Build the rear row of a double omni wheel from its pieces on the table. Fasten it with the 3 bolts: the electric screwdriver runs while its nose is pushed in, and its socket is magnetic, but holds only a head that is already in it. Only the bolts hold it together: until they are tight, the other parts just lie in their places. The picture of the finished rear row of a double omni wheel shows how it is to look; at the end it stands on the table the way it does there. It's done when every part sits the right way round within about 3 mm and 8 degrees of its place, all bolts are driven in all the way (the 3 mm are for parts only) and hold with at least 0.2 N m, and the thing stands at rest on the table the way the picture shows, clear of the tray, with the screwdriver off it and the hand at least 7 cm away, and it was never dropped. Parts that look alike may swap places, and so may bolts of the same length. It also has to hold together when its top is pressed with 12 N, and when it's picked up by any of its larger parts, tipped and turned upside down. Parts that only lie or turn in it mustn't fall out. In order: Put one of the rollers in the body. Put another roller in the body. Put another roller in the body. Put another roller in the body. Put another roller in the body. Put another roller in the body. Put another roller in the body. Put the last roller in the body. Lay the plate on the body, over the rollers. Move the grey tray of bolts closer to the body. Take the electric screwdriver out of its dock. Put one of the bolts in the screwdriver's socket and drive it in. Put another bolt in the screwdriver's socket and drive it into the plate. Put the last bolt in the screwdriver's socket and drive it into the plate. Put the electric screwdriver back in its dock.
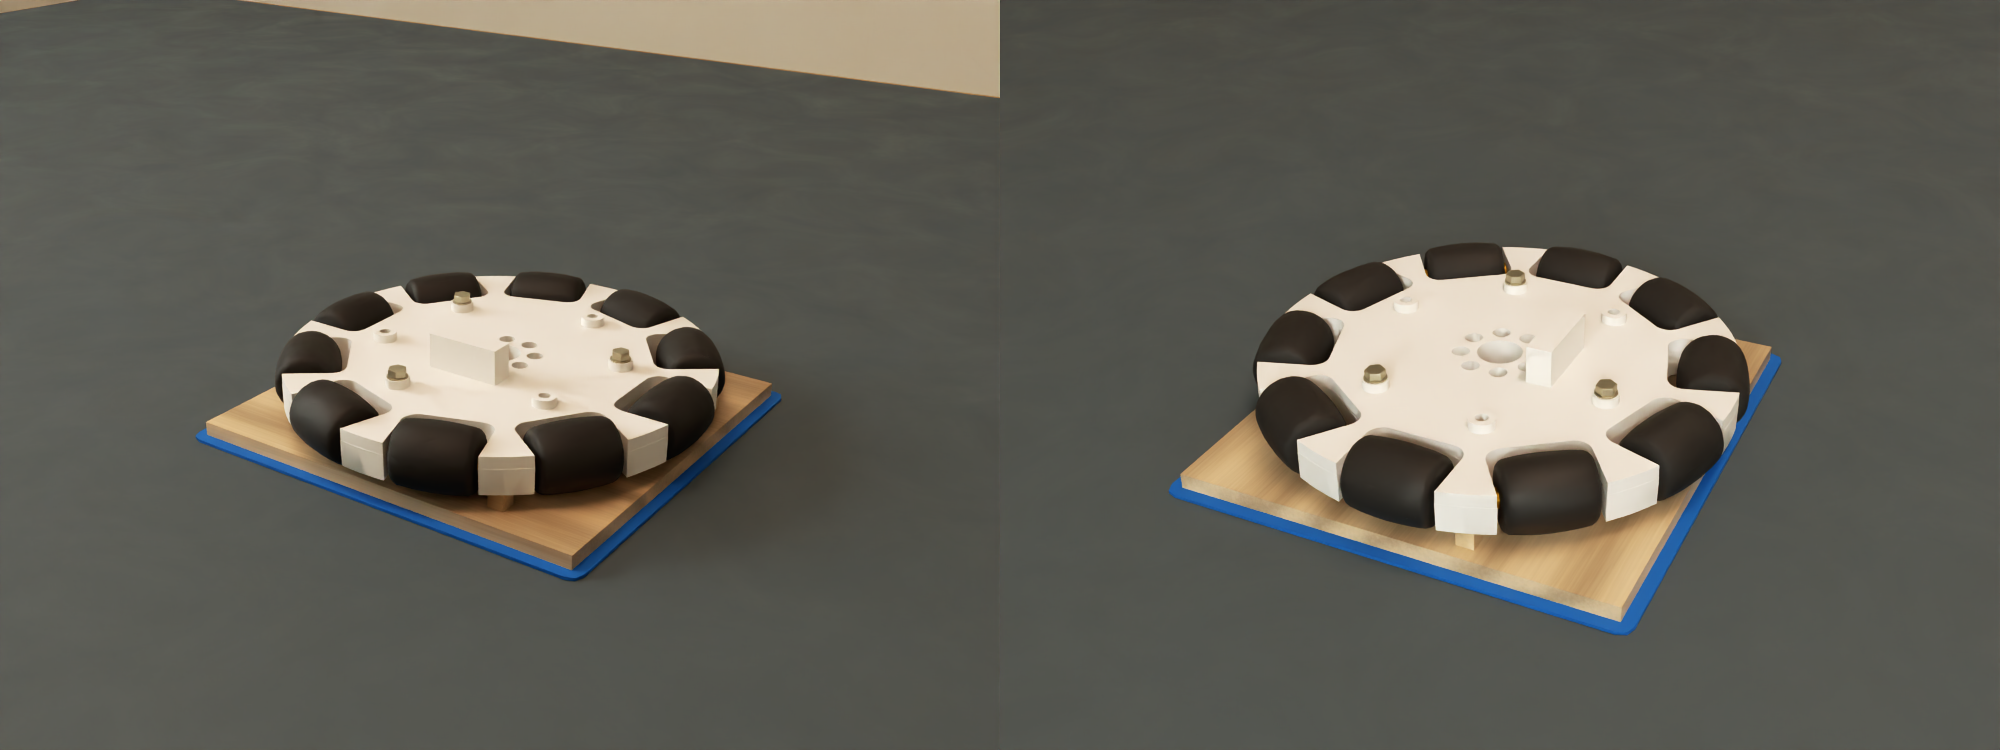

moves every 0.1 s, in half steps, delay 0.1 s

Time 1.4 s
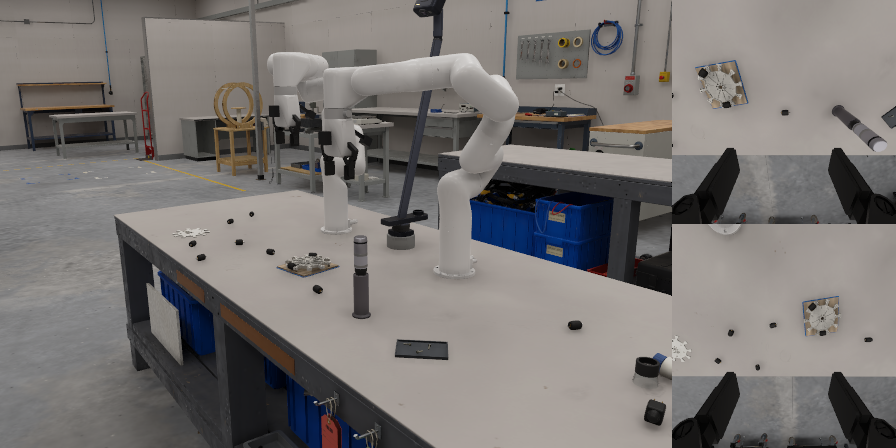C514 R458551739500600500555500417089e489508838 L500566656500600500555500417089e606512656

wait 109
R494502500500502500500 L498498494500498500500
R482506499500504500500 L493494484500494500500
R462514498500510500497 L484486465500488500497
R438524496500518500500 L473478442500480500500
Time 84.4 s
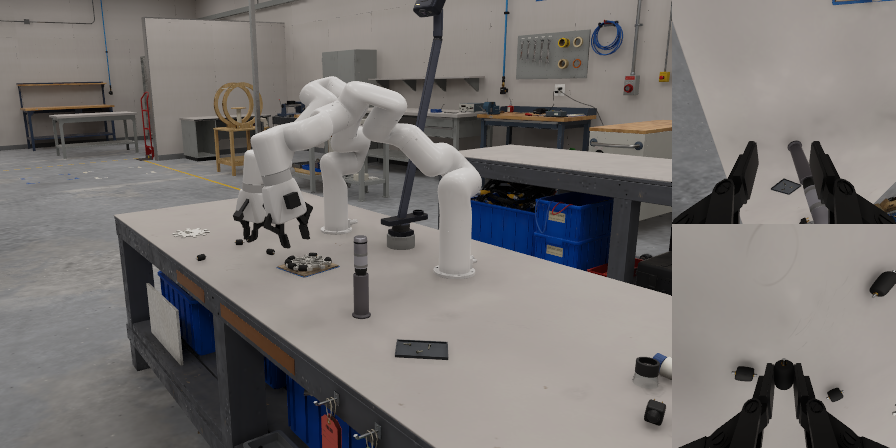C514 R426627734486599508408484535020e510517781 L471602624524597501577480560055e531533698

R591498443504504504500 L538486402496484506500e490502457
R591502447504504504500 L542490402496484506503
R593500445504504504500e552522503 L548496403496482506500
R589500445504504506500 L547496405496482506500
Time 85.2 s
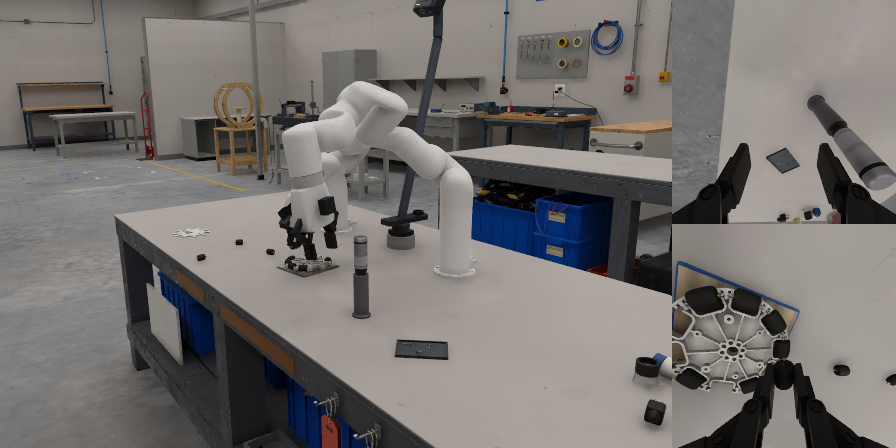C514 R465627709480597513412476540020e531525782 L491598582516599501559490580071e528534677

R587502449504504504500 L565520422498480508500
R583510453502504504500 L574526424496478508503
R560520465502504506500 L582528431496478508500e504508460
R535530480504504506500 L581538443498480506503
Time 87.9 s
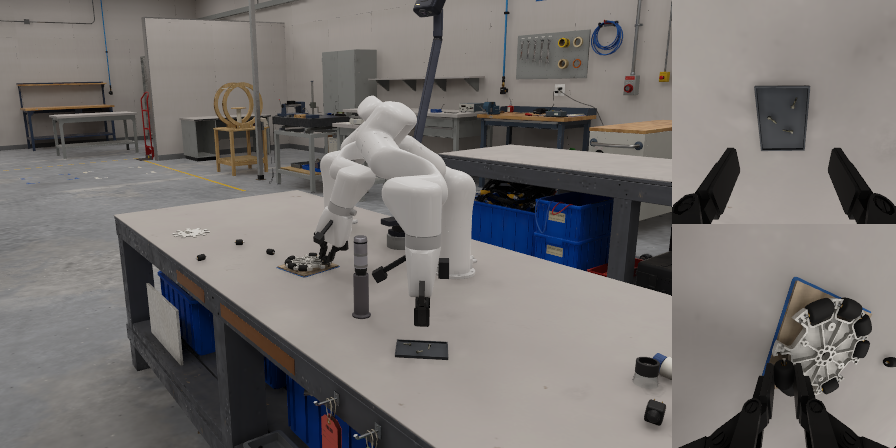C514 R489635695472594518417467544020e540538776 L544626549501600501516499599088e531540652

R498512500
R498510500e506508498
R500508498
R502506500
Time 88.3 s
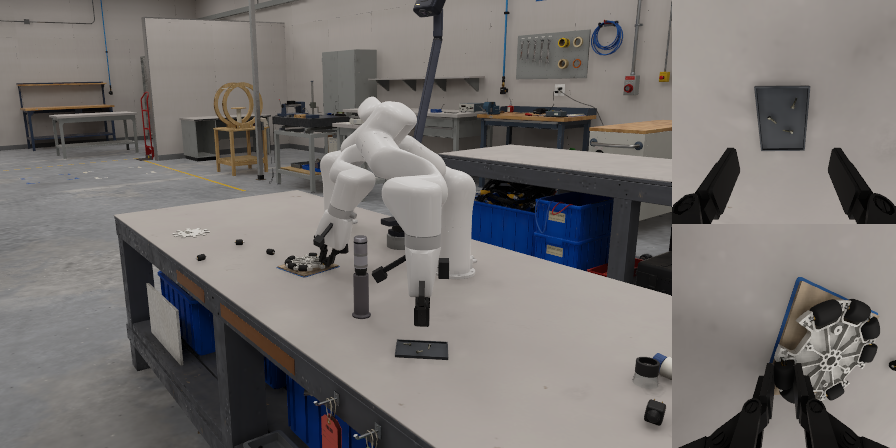C514 R489638695472595517417467545020e541539776 L544626549501600501516499599088e531540652

R498508500
hold
hold
R500502500
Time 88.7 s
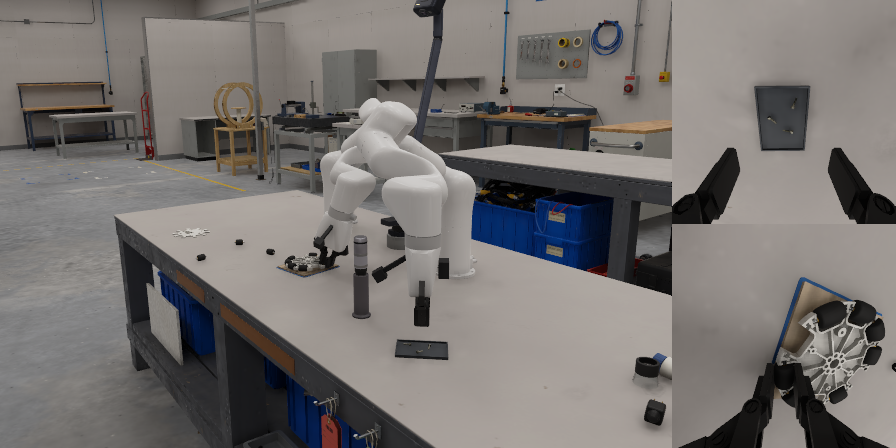C514 R489639694472595517417467545020e541540776 L544626549501600501516499599088e531540652

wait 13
R500502500500500500515
R500502500500500500511
hold
hold
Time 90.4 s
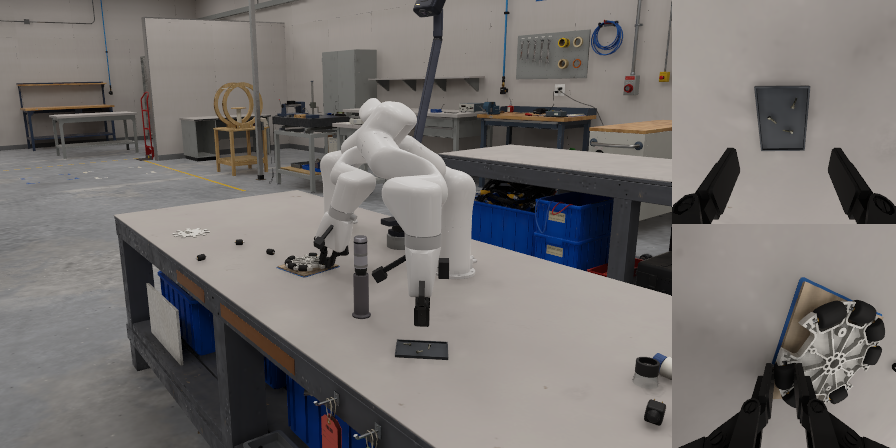C514 R489639694472594517417467545026e541540776 L544626549501600501516499599088e531540652

hold
hold
R500494500
R502484500
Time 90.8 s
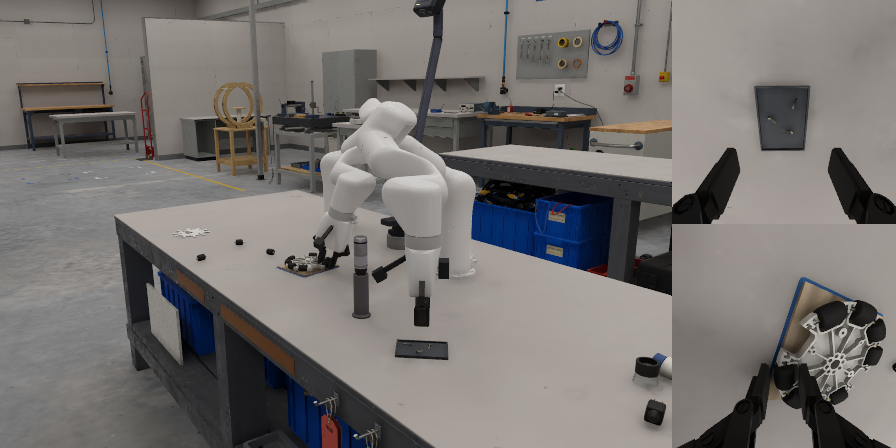C514 R489639695472594517417467545031e541540776 L544626549501600501516499599088e531540652

R504468498
R504452498498502498500
R490446503496506496500
R453454515494510496500e483472513
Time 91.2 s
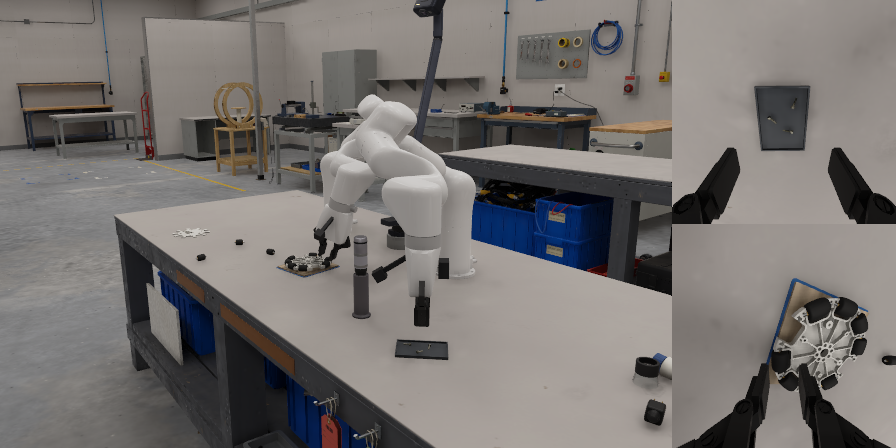C514 R489631694473595516417469546031e540537778 L544626549501600501516499599088e531540652

R422472526492512496505
R406490529492512494500
R400502530492512494500
R398504532492512494496e467488484
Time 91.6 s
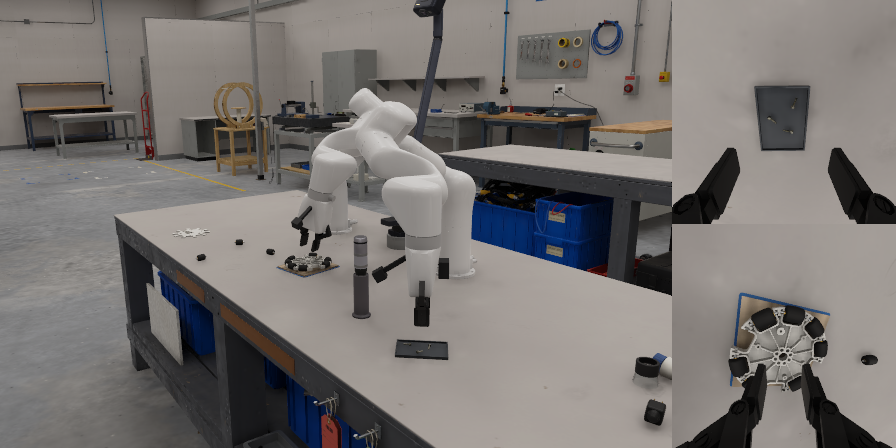C514 R472626700478597513420475554036e535531779 L544626549501600501516499599088e531540652

R402502530492512496500
R396504534494512496500
R398504530494512494500
R402506529492512494500
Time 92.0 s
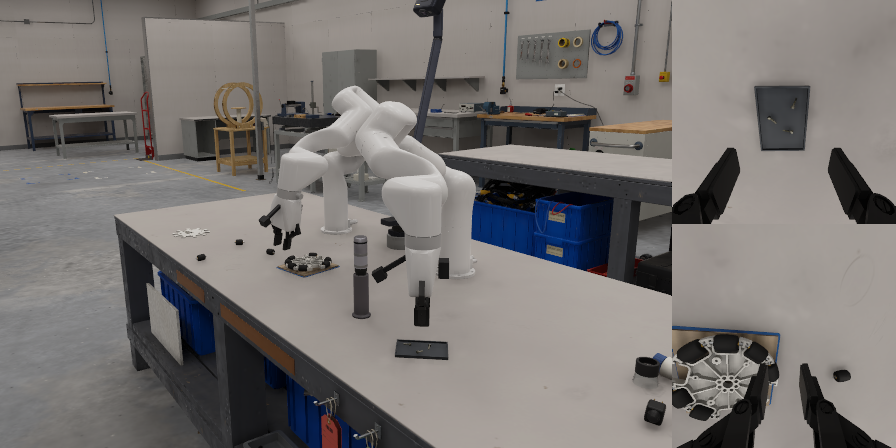C514 R450627707484598510424481562033e527528775 L544626549501600501516499599088e531540652

R404506529492510496500e451498473
R404504529494510496500
R402504529494512494503
R402504529492512494500
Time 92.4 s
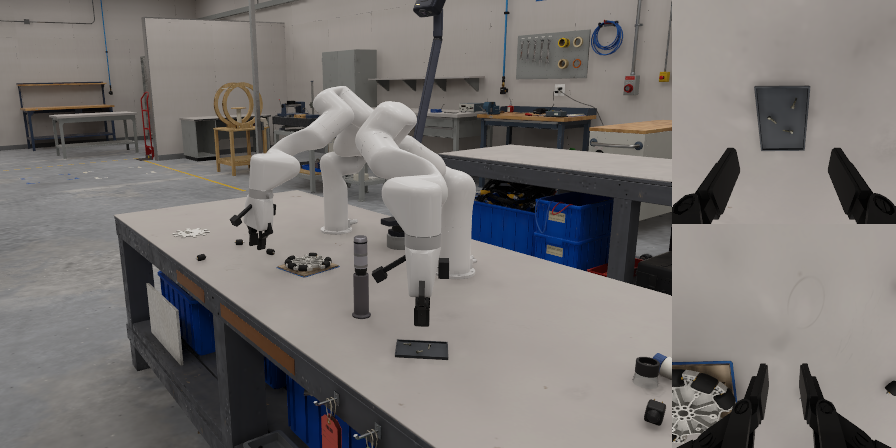C514 R429628713488599507429487569033e516528769 L544626549501600501516499599088e531540652

R402506529492510494500e437510474
R398506532494512494500
R398506530494512494500
R402504529494512494500
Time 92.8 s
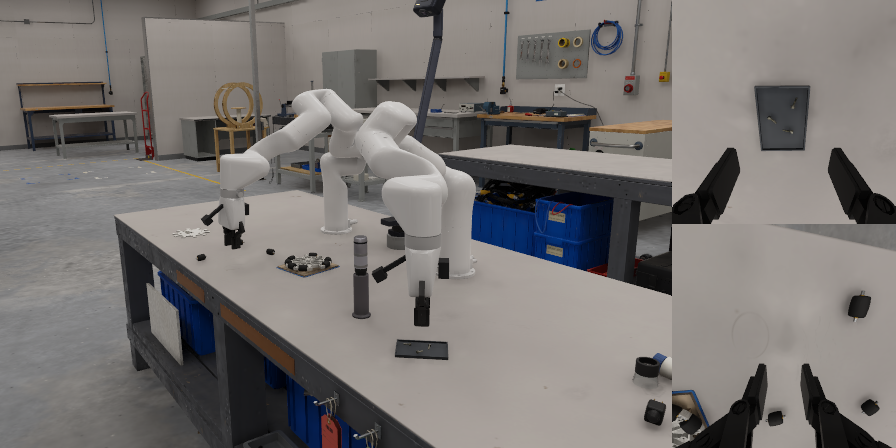C514 R408630720494600504435493576036e501530764 L544626549501600501516499599088e531540652

R404504529494512496500
R408504527494510496505
R423506522494508496500e438526490
R449504515496506496500
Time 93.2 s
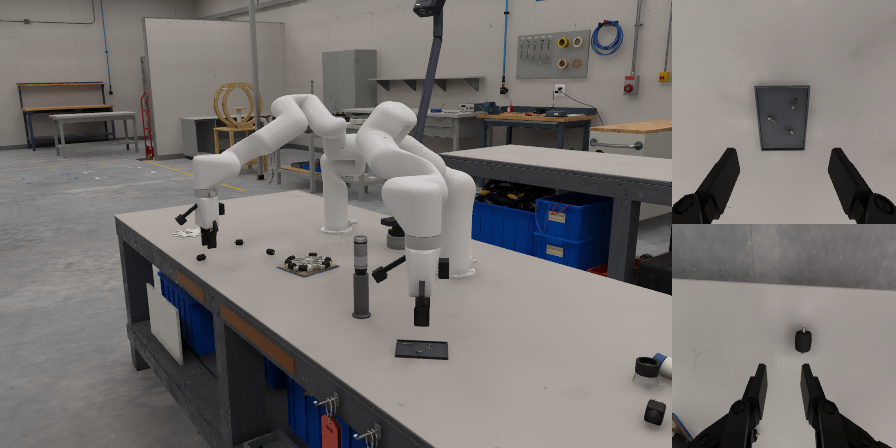C514 R388631726498600501441499581036e485534761 L544626549501600501516499599088e531540652

R469502508498504498500
R488498503500502500497
R498502502
hold
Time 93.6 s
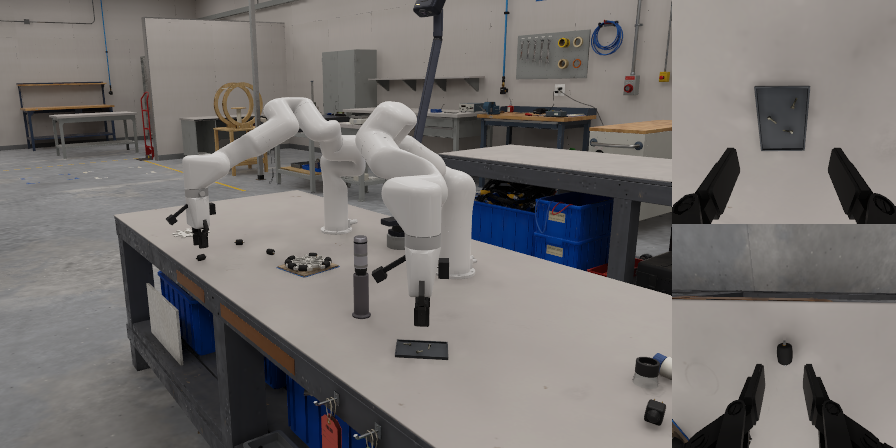C514 R382631727500600500443500582041e478537760 L544626549501600501516499599088e531540652

R500500500500500502507
R500498500
hold
hold
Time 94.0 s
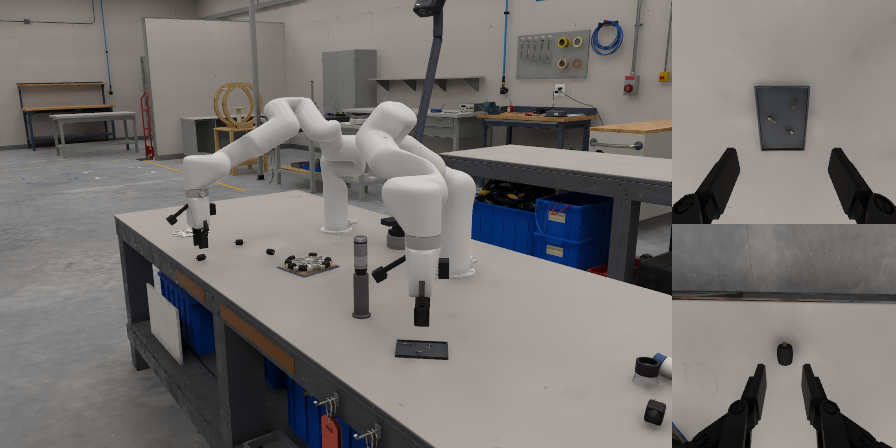C514 R382631727499600500443500582038e479537760 L544626549501600501516499599088e531540652

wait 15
R500502500
R500506500500498498500
R500514500500496498500
R498524500500496500500
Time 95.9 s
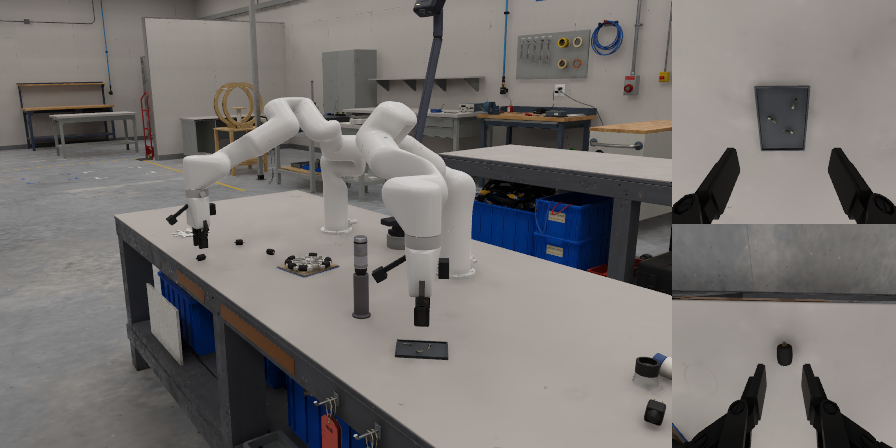C514 R382631727500600500443500582038e478537760 L544626549501600501516499599088e531540652

R498532500500496502500
R498532500
R500526498498498500500
R498518500
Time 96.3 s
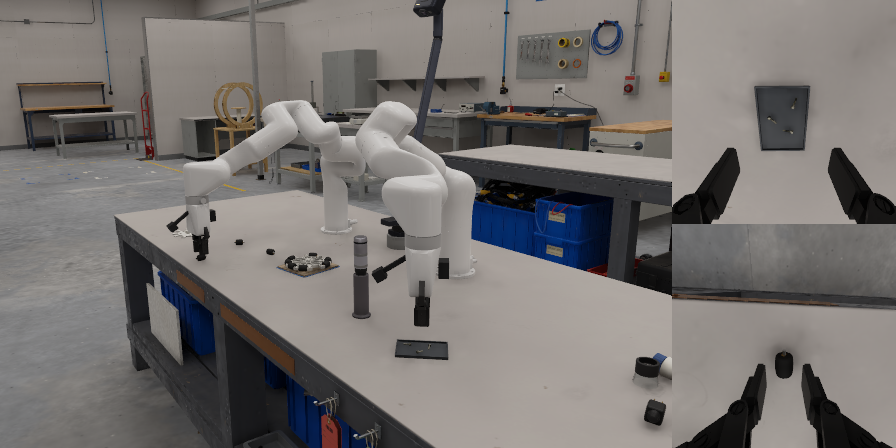C514 R382637727500600500441500581038e477540759 L544626549501600501516499599088e531540652

R498514502
R500508498
hold
hold
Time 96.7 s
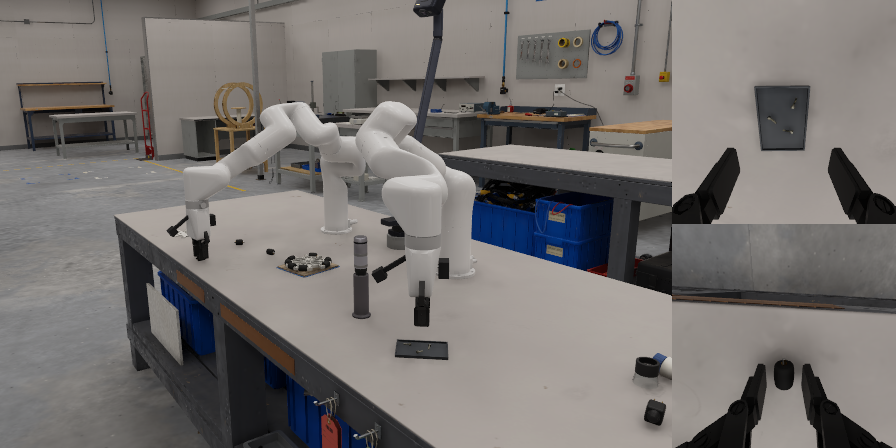C514 R382641727500600499440501580038e476541758 L544626549501600501516499599088e531540652

R500498500500500500462
hold
hold
hold
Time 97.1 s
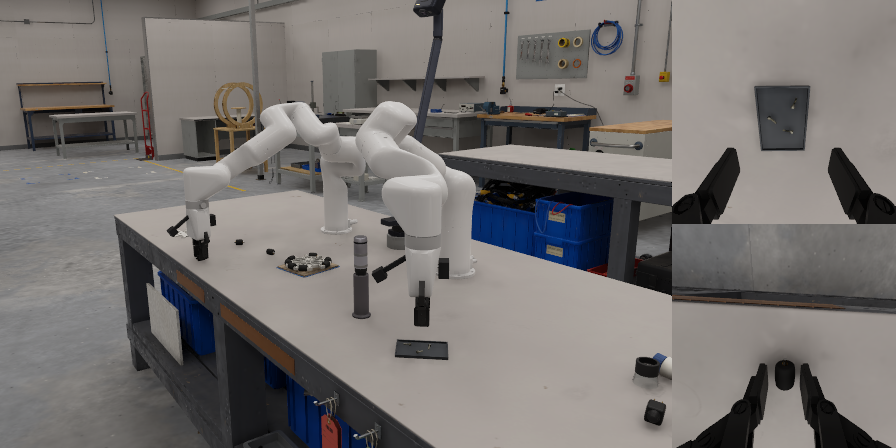C514 R382640727500600499440501580030e476541758 L544626549501600501516499599088e531540652

hold
hold
hold
hold
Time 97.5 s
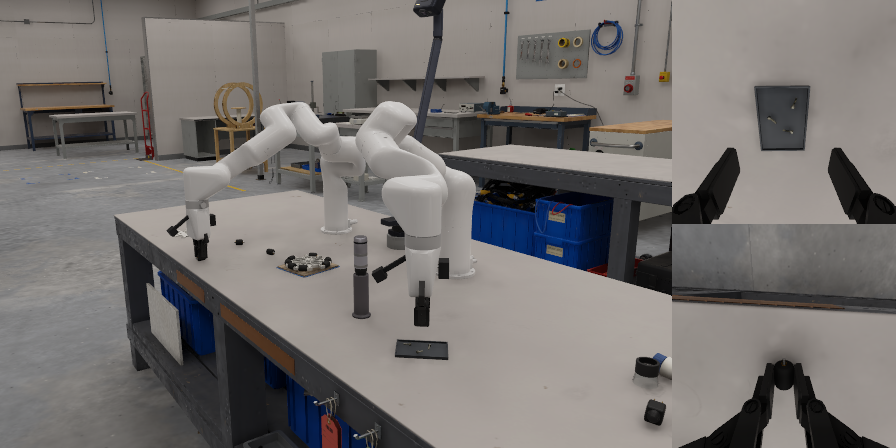C514 R382640727500600499440501580021e476541758 L544626549501600501516499599088e531540652

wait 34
R500496500
R500484500
R504464498502502500500e514488503
R514442495504502502500
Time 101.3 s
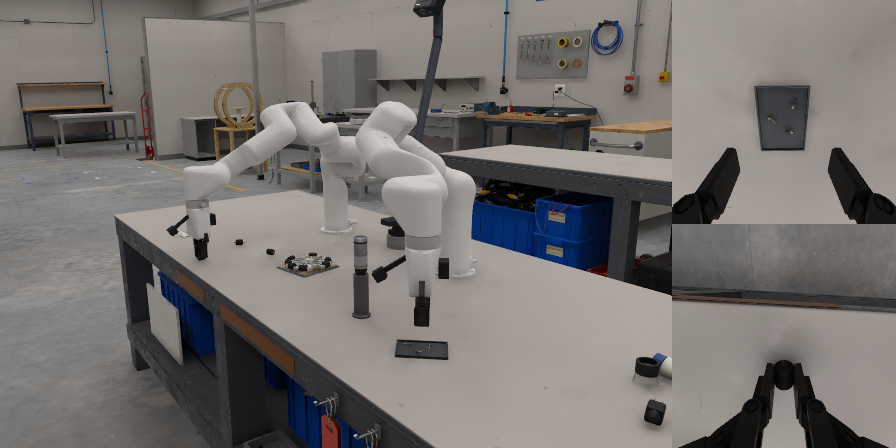C514 R382639727500600499440501580020e476540759 L544626549501600501516499599088e531540652

R537442484504504502500
R568462474506506504500
R592488465508504502500e576482502
R596496461506504502500
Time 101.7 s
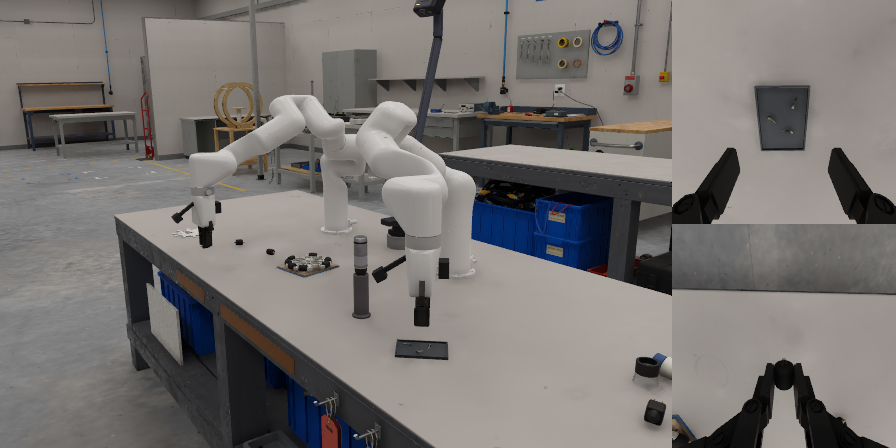C514 R390629724498600501443498582020e485534761 L544626549501600501516499599088e531540652

R594496463506506502500
R596500459506504502500
R601502456506502502500e568498508
R598496460506504504500
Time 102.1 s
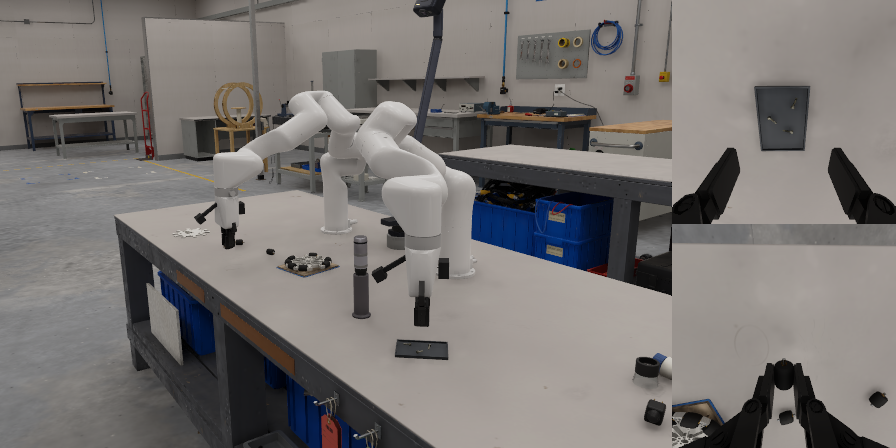C514 R410628716496600506446493584020e500531762 L544626549501600501516499599088e531540652

R596494461504506504500
R598498460504504502500
R600500460506504502500e553506513
R596498463506504502500
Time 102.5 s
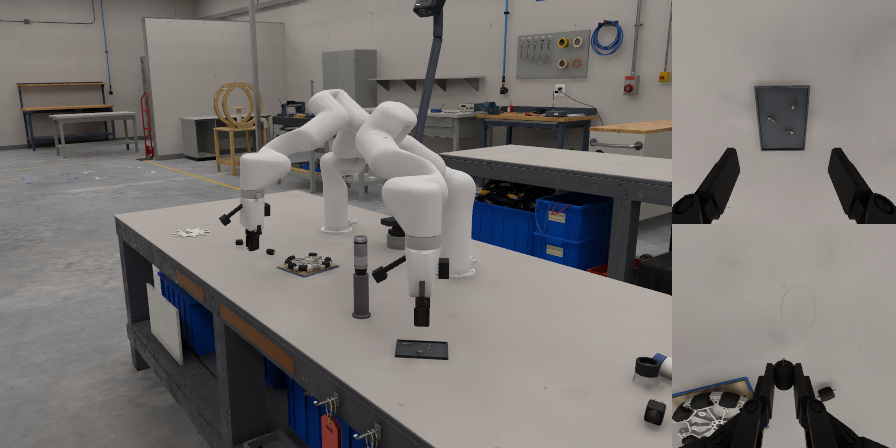C514 R432627707493599508449489585020e513531765 L544626549501600501516499599088e531540652

R594498465504504502500
R596498463504504504500e545512513
R600502462506504504500
R600502462506504502500
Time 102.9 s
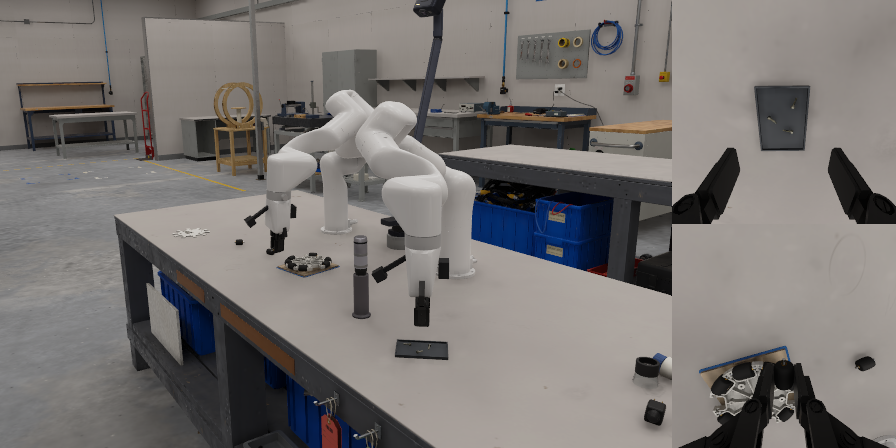C514 R452627699491599512452485586020e524533768 L544626549501600501516499599088e531540652

R594504463506504502500
R588508467504504502500e530522502
R578512470504504504500
R555522479504504504500
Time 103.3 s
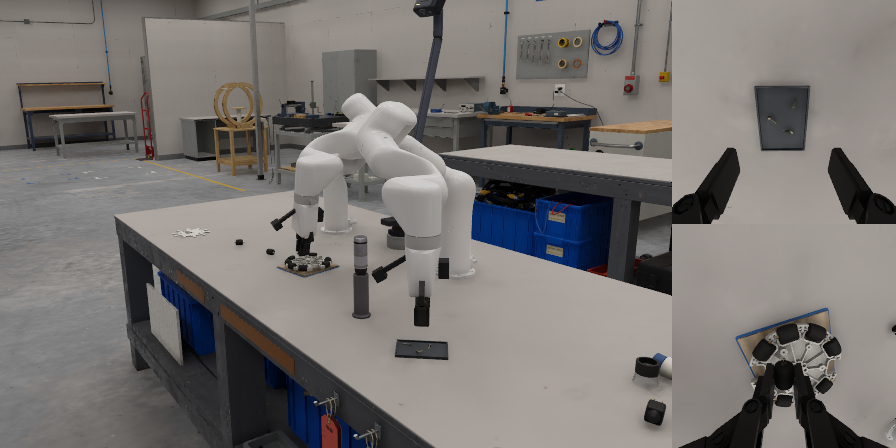C514 R473628691489598516455481587020e531537769 L544626549501600501516499599088e531540652

R529530488504506502500
R510532495504504502500
R502522496502502502500
hold
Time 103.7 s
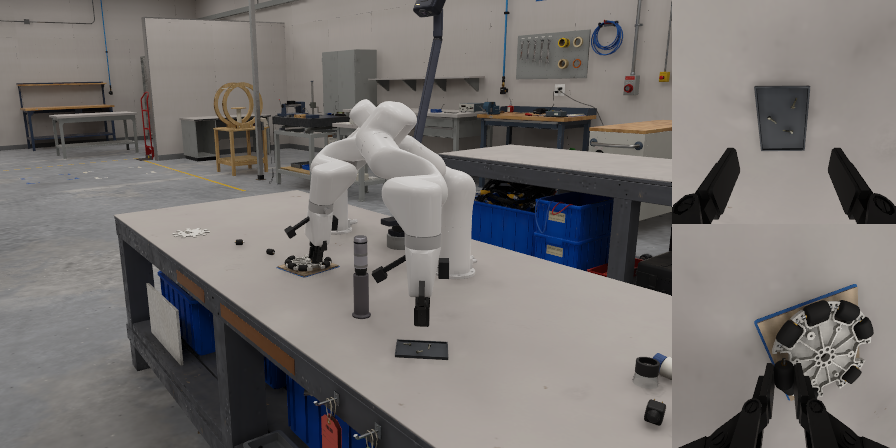C514 R481633688487597520459477588020e533542767 L544626549501600501516499599088e531540652

R498502500
hold
hold
hold
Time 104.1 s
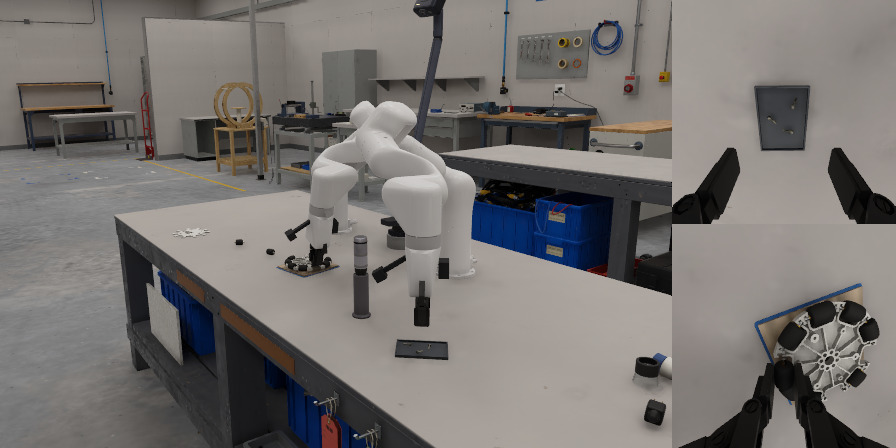C514 R481635688486597520459476588020e533542767 L544626549501600501516499599088e531540652

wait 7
R502504500
R502508498
R500510498500500502500
R498508498498500502500
R500508500
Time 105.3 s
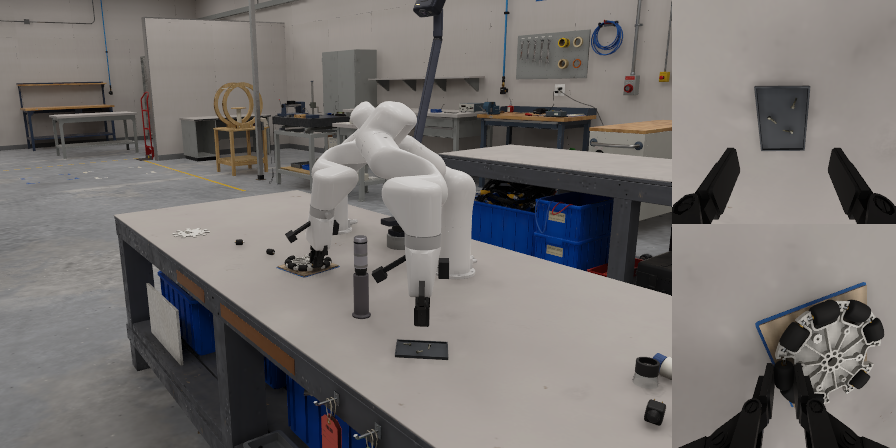C514 R481636687486597520459476588020e534543766 L544626549501600501516499599088e531540652

R500508502
R500508500
R500508500
R500500500
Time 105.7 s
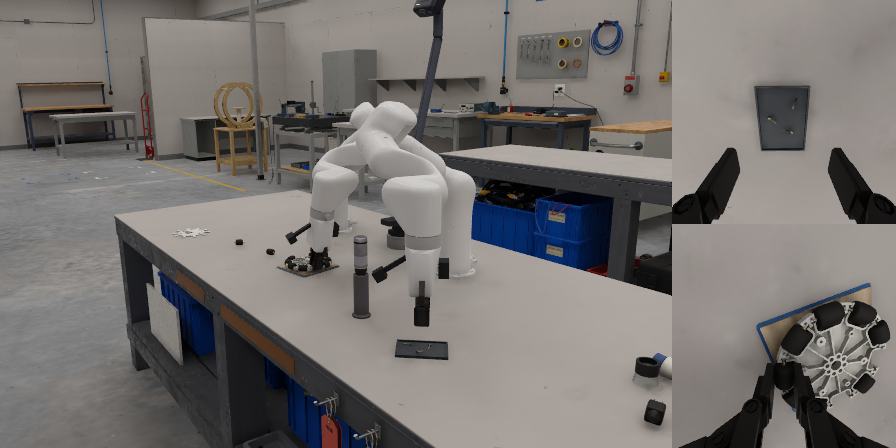C514 R481638687485597519459477588020e534543766 L544626549501600501516499599088e531540652

hold
hold
hold
hold
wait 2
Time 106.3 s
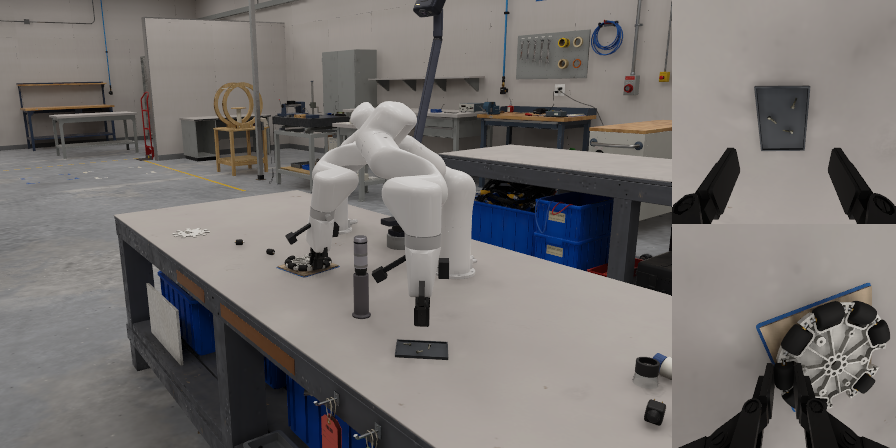C514 R481638687485597519459477588020e534543766 L544626549501600501516499599088e531540652

hold
R498502500
R496504500
R494506500
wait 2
R498504500
R502504502
hold
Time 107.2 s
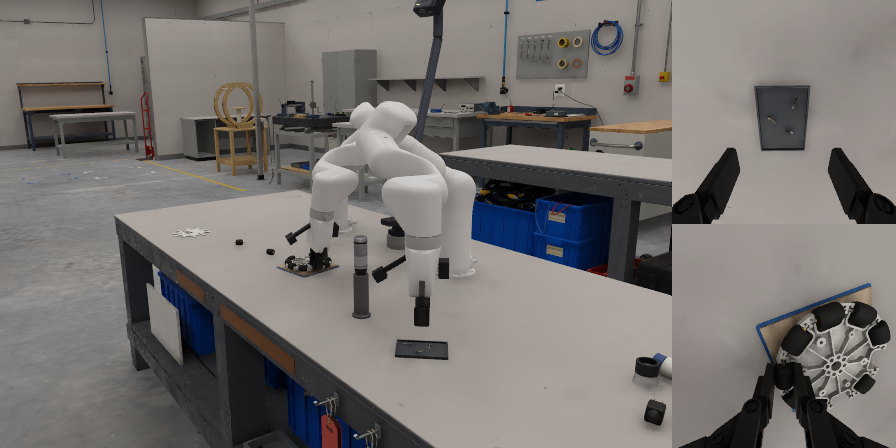C514 R481638687486597519459477588020e534543766 L544626549501600501516499599088e531540652

R504502502
R502502500
R500502500
R498504500
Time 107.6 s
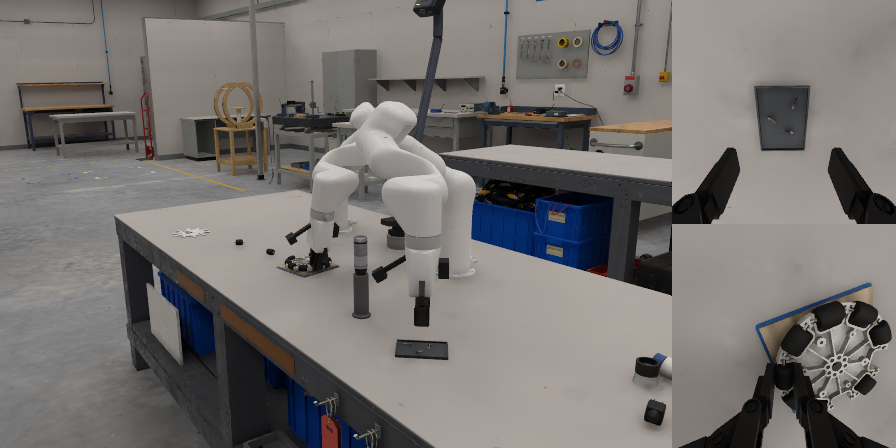C514 R481638687485597519459477588020e534543766 L544626549501600501516499599088e531540652

R498504500
hold
R500504500
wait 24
R500504500500500500514
R500504500500500500511
hold
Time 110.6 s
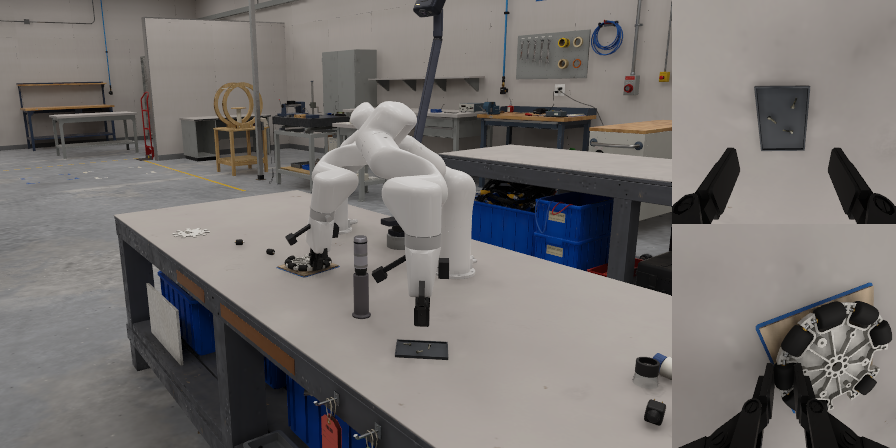C514 R481638687486597519459476588020e534544766 L544626549501600501516499599088e531540652

hold
hold
hold
hold
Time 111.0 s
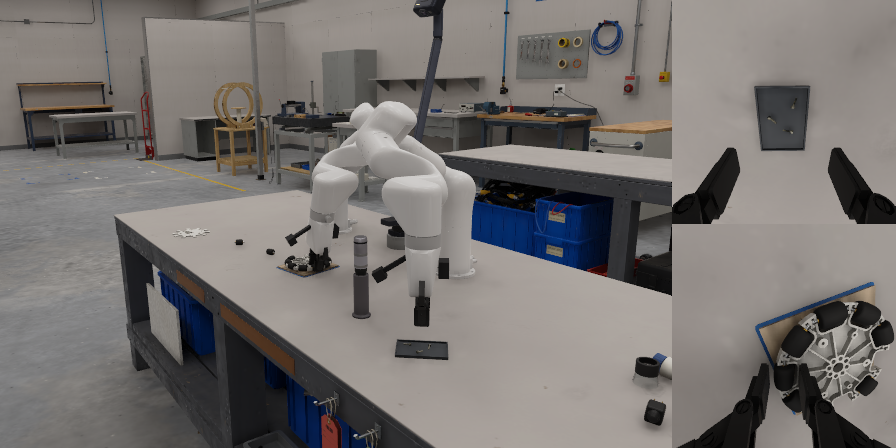C514 R481639687486597519459476588032e534544766 L544626549501600501516499599088e531540652

R500490498
R500476498
R500454496498502500500
R500438500498504500504
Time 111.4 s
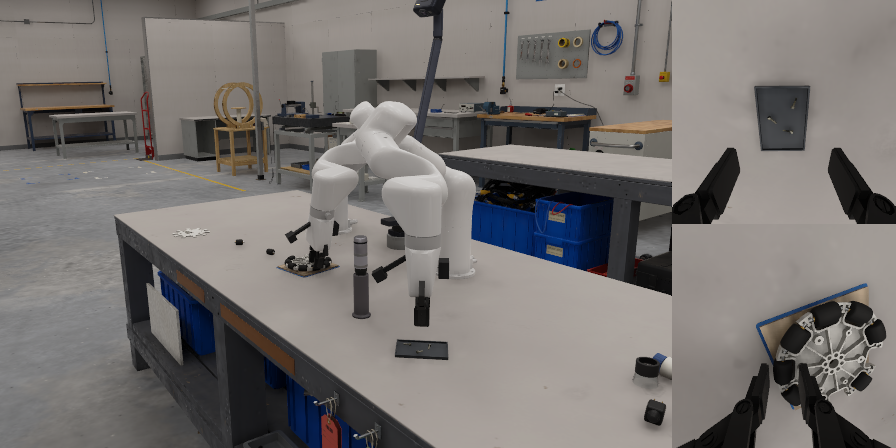C514 R481636687486597519459477588031e533543766 L544626549501600501516499599088e531540652

R485426517496506500500
R468424540494508498500e498452542
R444440563494508498496
R436466572496504498500
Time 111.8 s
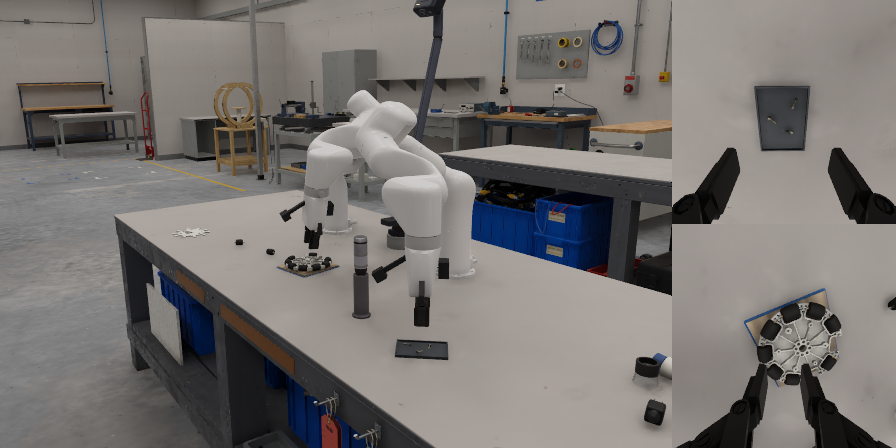C514 R476620693487598516464481591035e533534773 L544626549501600501516499599088e531540652

R429486580498506498500e492466536
R429492582496510498503
R431498584494510498500
R427502586494510498500
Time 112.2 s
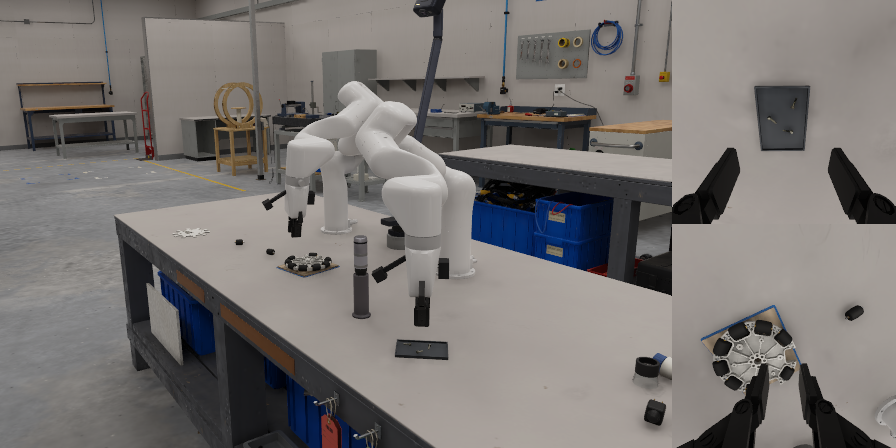C514 R461617710490599513468484593032e531526781 L544626549501600501516499599088e531540652

R427504586494510498500e487478523
R429504584494510498500
R431506580494510498500
R429506582494510498500
